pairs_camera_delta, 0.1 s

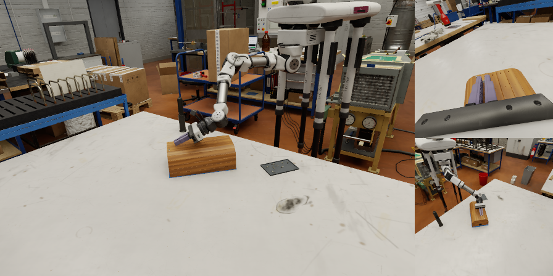R -140 18 1198, -88 47 7, -15 -42 90, 6. Base. Camera 661, -5 -90 -42

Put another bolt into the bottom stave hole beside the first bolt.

position x=-22 y=+2 z=-2 rotation rx=-0.1 ry=-0.5 rz=-0.2 grip=-6
